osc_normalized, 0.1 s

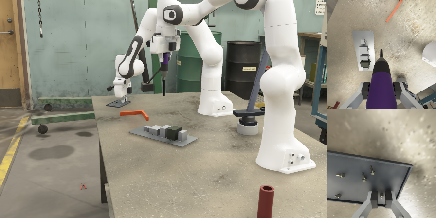R 518 -660 778, -2 3 -100, -46 -89 -2, 11. L 381 -155 1102, 1 -1 -100, -75 -66 0, 37. Camera 793 1525 1346, -23 -93 -27, -97 23 1

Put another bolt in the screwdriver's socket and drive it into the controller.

[0.001, -0.002, 0.000, 0.000, 0.000, 0.000, 0.71, 0.000, 0.000, 0.000, 0.000, 0.000, 0.000, 1.00]
